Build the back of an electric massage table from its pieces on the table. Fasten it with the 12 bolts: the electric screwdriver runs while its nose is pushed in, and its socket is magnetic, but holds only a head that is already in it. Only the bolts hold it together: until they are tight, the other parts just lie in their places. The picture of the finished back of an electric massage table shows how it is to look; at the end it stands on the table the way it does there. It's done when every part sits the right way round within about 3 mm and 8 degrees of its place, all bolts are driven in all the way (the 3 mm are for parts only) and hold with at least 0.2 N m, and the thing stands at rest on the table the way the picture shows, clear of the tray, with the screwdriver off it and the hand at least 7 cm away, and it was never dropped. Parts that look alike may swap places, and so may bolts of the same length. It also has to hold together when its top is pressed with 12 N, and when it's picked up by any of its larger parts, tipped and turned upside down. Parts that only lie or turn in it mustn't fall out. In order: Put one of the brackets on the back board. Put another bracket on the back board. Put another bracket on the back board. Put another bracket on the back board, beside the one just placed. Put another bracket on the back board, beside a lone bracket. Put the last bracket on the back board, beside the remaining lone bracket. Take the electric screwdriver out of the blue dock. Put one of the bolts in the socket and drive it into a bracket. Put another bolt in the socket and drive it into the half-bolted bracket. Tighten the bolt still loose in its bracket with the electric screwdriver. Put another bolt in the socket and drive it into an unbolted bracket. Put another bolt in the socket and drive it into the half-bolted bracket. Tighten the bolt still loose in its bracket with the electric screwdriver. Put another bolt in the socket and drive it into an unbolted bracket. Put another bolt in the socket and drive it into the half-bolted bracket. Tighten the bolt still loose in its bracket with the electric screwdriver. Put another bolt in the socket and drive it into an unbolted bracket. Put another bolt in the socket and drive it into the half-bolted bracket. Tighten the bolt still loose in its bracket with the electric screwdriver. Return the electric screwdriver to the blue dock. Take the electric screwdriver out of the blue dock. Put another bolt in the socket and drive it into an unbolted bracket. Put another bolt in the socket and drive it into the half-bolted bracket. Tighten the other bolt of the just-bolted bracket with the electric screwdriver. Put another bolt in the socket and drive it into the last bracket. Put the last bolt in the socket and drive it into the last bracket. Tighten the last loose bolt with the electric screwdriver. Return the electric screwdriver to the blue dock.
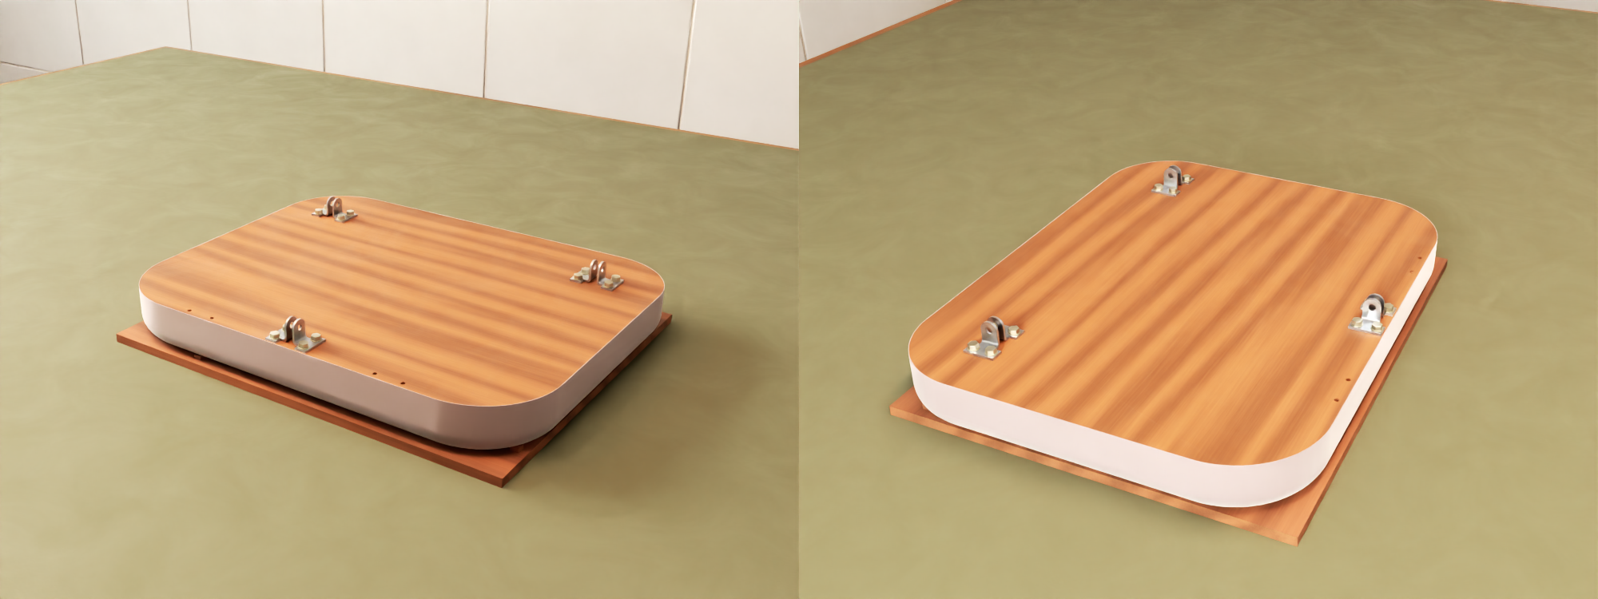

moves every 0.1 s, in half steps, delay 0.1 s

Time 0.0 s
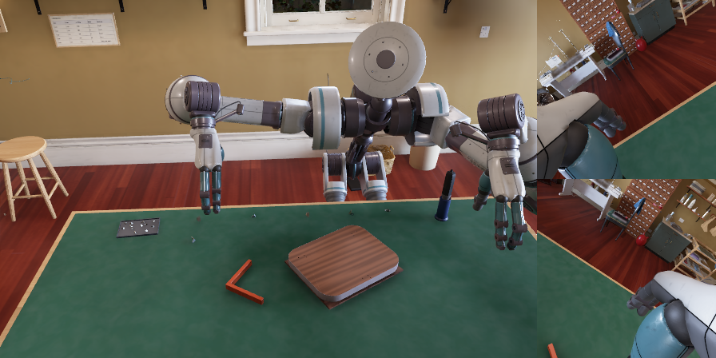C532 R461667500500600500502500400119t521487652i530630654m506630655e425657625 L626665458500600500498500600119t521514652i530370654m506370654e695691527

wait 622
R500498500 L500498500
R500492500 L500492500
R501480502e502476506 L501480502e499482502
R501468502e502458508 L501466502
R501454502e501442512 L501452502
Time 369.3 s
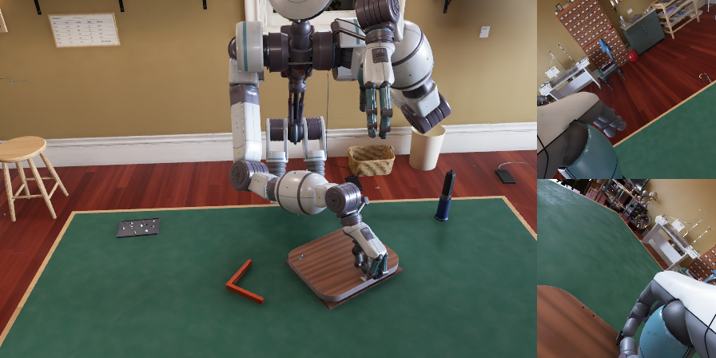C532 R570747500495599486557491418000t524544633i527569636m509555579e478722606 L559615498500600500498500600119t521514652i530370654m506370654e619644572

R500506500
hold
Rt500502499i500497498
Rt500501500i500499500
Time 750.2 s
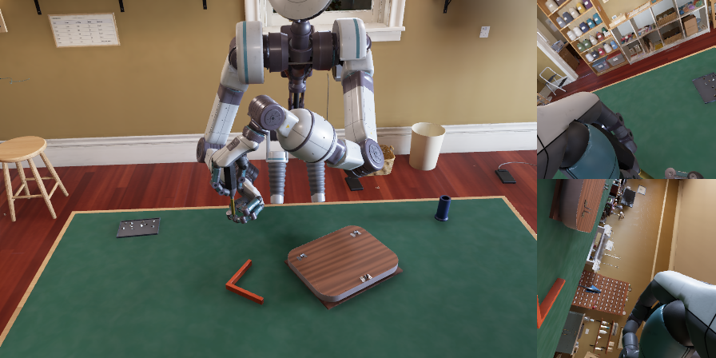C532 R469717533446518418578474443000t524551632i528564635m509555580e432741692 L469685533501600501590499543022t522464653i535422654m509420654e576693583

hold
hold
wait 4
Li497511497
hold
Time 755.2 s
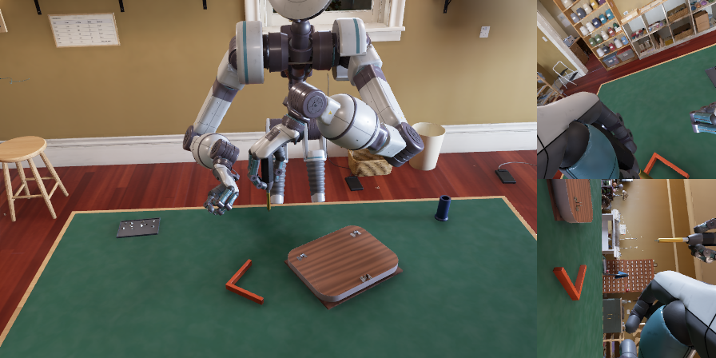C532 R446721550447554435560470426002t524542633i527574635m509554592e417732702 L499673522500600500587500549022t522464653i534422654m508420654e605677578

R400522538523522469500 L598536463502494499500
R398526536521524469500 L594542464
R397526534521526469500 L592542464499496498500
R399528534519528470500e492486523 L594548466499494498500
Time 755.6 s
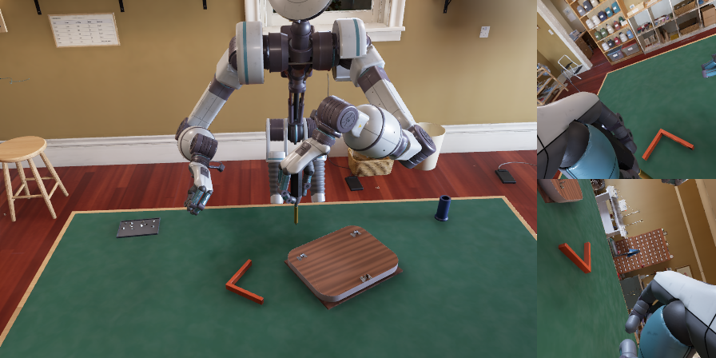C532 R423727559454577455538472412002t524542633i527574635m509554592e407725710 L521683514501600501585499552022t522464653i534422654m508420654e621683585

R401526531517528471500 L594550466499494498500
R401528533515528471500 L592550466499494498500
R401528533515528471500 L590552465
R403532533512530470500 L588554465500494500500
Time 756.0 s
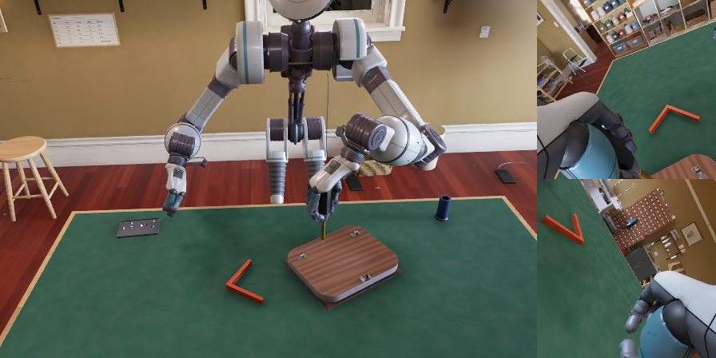C532 R404733566465590472515476404002t524542633i527574635m509554592e406722715 L540694507501600501583499555022t522464653i534422654m508420654e632687592

R403532531511530472500 L588558465500494500500
R403536533511530472500 L587566470500494500500
R401538533509530473500 L584566473
R402540535507530471500e508504506 L571562480499496498500
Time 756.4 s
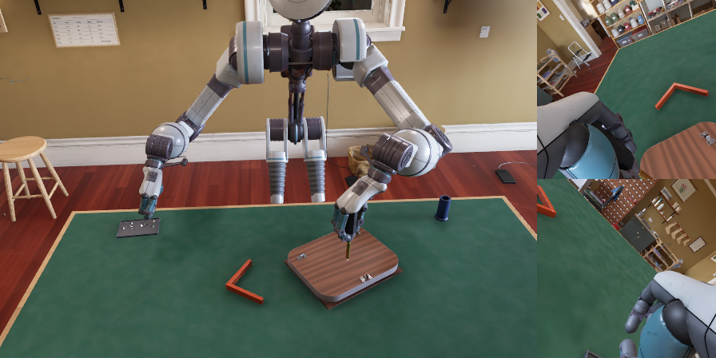C532 R384741573481597485490483402002t524542633i527574635m509554592e406721717 L558707500501600501581499558022t522464653i534422654m508420654e639690599

R406542536507528473500 L552550484
R419544530506524476500 L534536489499496498500
R435540522503520482500 L519520493
R457530516501514487500 L508508498
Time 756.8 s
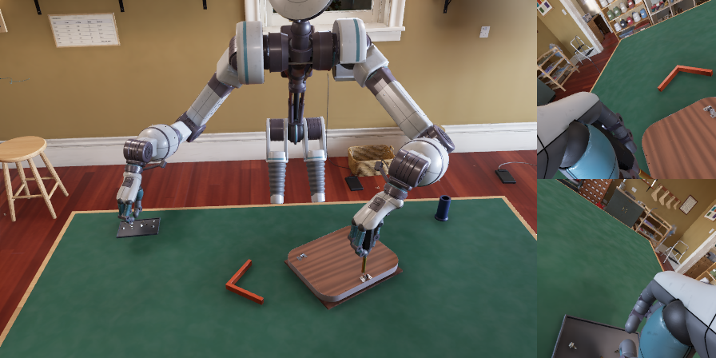C532 R368750580496599490471490405002t524542633i527574635m509554592e407722717 L566715497501600501580498560022t522464653i534422654m508420654e642692603

R476520511500510494500
hold
hold
R500498500500500500500
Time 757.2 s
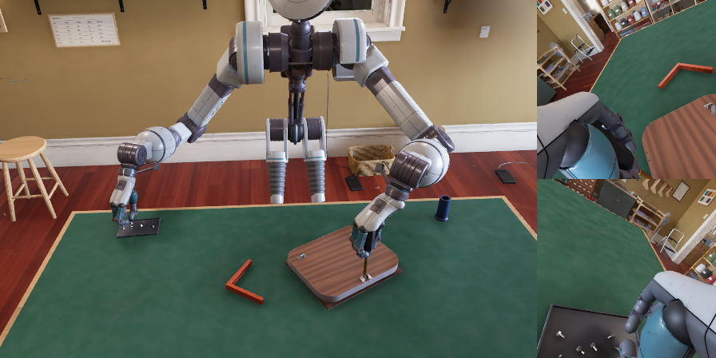C532 R365752581499600491467491406002t524542633i527574635m509554592e408723717 L567716497502600501580498560022t522464653i534422654m508420654e642693603

hold
hold
R500500500
L500496500499500502500
hold
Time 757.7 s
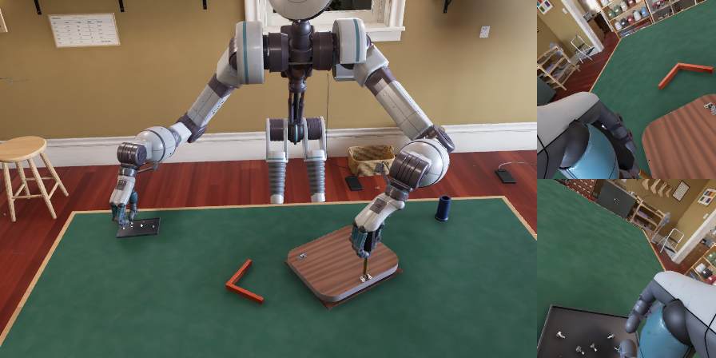C532 R365752581499600491466491406002t524542633i527574635m509554592e408723717 L566716497502600501580498560022t522464653i534422654m508420654e642693603

L500498500500500500500
L500498500
Lt502473491
hold
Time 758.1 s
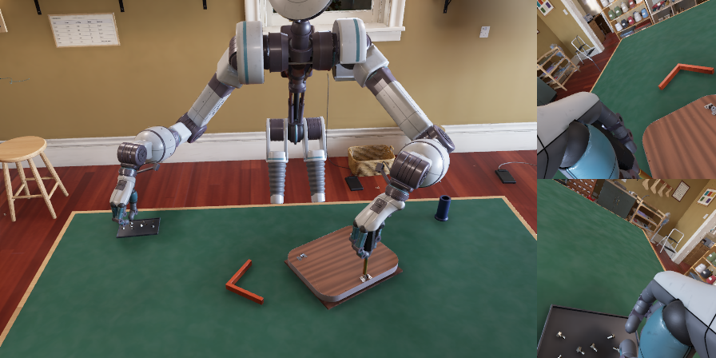C532 R365752581499600491466491406002t524542633i527574635m509554592e408723717 L566716497501600501580499560022t522464653i534422654m508420654e642693603

hold
hold
hold
hold
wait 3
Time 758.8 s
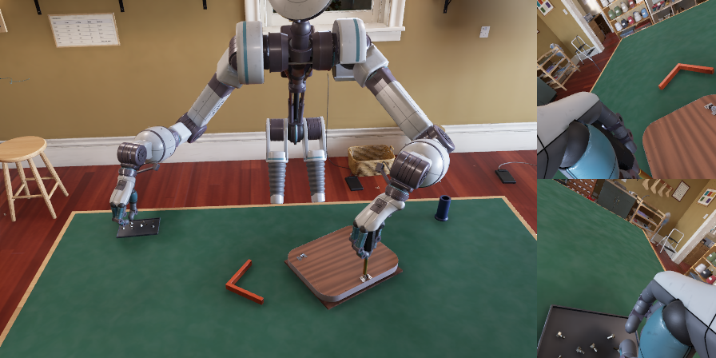C532 R365752581499600491467491406002t524542633i527574635m509554592e408723717 L567716497501600501580499560022t522464653i534422654m508420654e642693603

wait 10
R500500500 L500494500t503473491m500513495
R502502499 L500488500
R505504496500498500500 L498482501
R508508492500496500500 L498484499
R509512489500496500500 L498490499
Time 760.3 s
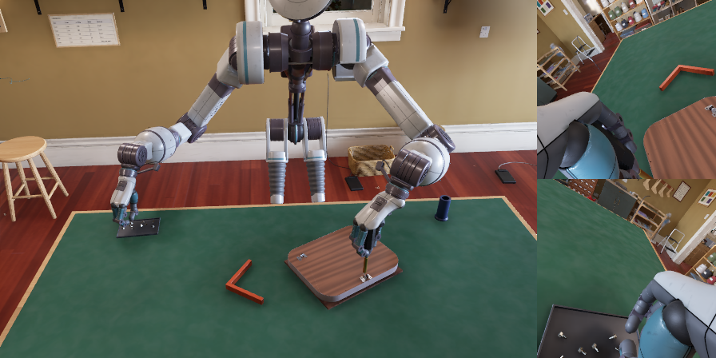C532 R366753580499600491468491406002t524542633i527574635m509554592e407723717 L566713497501600501580499560022t522464653i534422654m509420655e642692602

R509516489502496499500 L498498499501500502500
R509518489502496499500 L498506499
R506518492500496500500 L498512499
R503518495500496500500 L500510500
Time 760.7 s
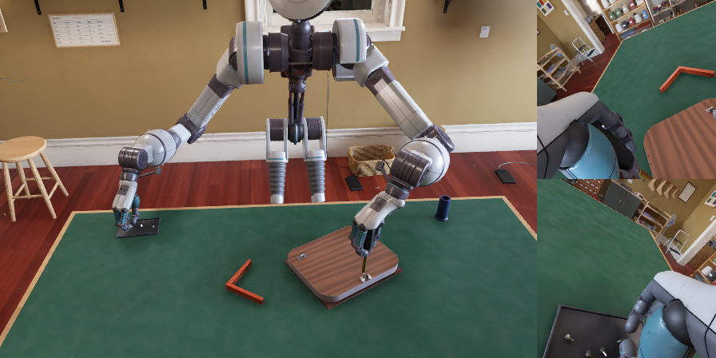C532 R368757578500600492470492405002t524542633i527574635m509554592e407723715 L566715497500600501580499560022t522464653i534422654m509420655e641692602

R501516498 L500504500
R502510499
R502508501
Rt500504500i500497500
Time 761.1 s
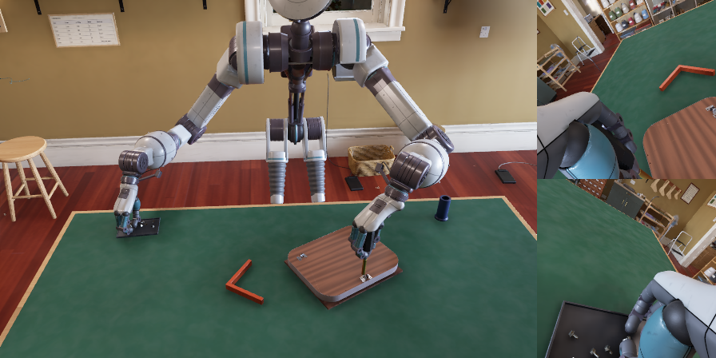C532 R368759578500600492471492405002t524542633i527574635m509554592e407723715 L566715497500600501580499560022t522464653i534422654m509420655e641693603

R500504500t500505500i501495500
hold
Rt500503500i501495500
Rt500502500i500495500
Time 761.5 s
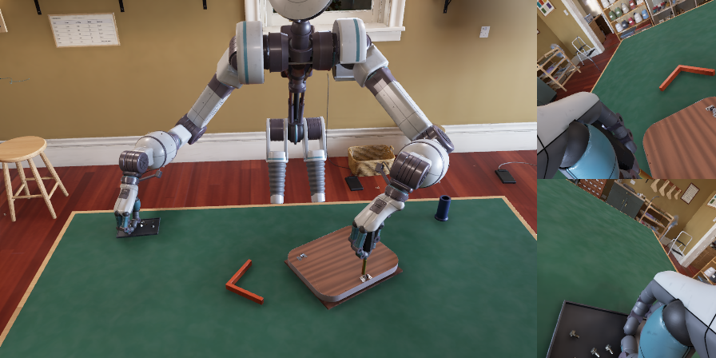C532 R368759578500600492471492405000t524547633i528569635m509554592e408723715 L566716497500600501580499560022t522464653i534422654m509420655e641693603

Rt500503500
Rt500500499i500500499
Rt501502498i501498498m500500497
Rt501503498i501497498m500499496
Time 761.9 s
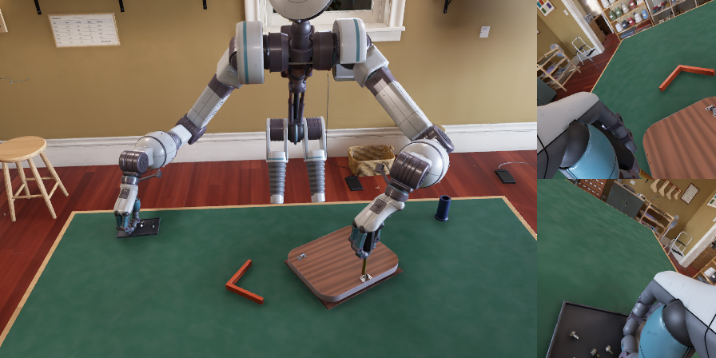C532 R368759578500600492471492405000t524547633i527568635m509554592e407723715 L566716497500600501580499560022t522464653i534422654m509420655e641693603

Ri501496498m500500496
Rm500500496
Rm500500496
Rm500500496
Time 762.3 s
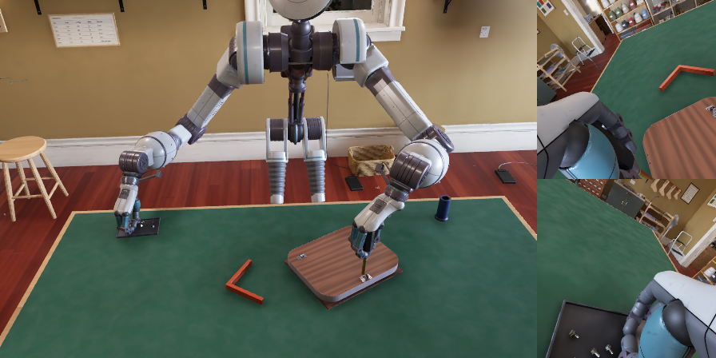C532 R368759578500600492471492405000t524548632i528568635m509554586e408723715 L566716497500600501580499560022t522464653i534422654m509420655e641693603

Rm500500496
Rm500500496
Rm500500496
Rm500501497
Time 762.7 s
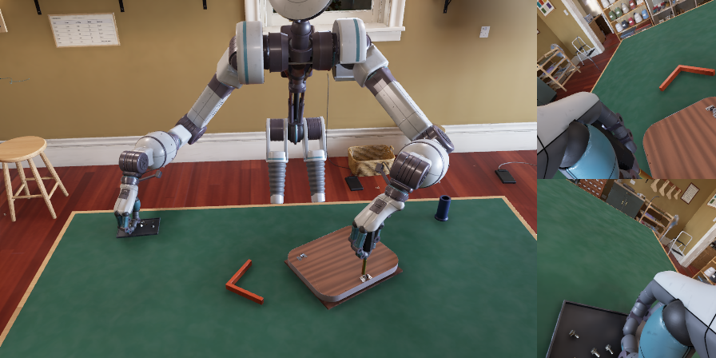C532 R368759578500600492471492405000t524548632i528568635m509554581e408723715 L566716497500600501580499560022t522464653i534422654m509420655e641693603

Re451452524 Le476526504
Rm500502499
hold
hold
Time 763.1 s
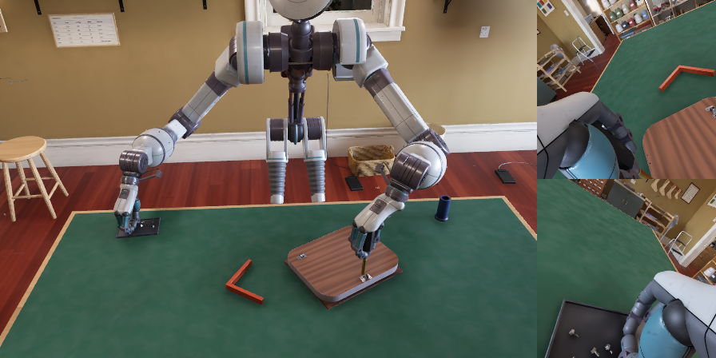C532 R368759578500600492471492405000t524548632i528568635m509556579e401717718 L566716497500600501580500560022t522464653i534422654m509420655e638696603

hold
hold
hold
hold
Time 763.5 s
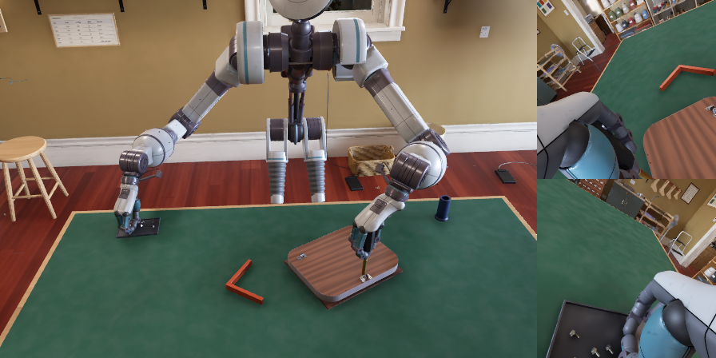C532 R368759578500600492471492405000t524548632i528568635m509556579e401717718 L566716497500600501580499560022t522464653i534422654m509420655e638696603

hold
hold
hold
hold
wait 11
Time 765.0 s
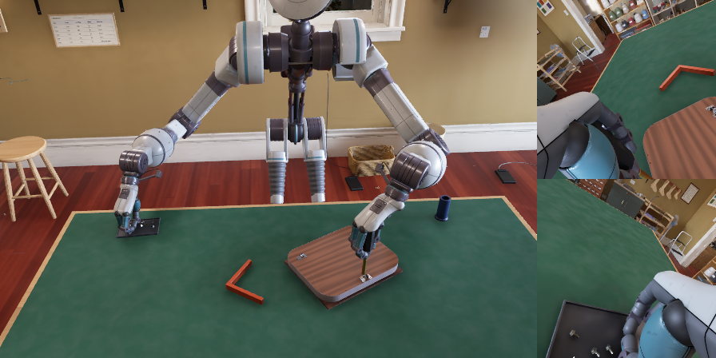C532 R368759578500600492471492405000t524548632i528568635m509556579e401717718 L566716497500600501580499560022t522464653i534422654m509420655e638696603

hold
hold
hold
hold
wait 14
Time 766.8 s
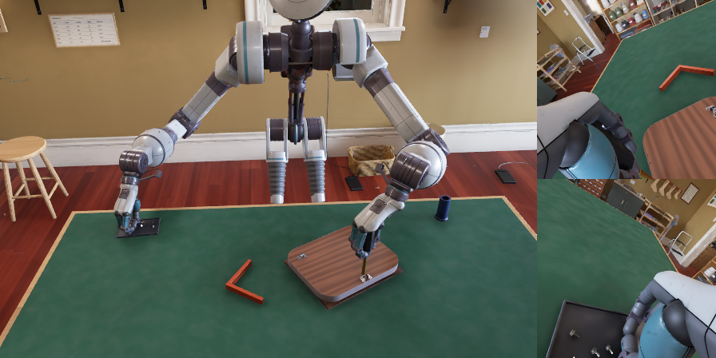C532 R368759578500600492471492405000t524548632i528568635m509556579e401717718 L566716497500600501580499560022t522464653i534422654m509420655e638696603

hold
hold
hold
hold
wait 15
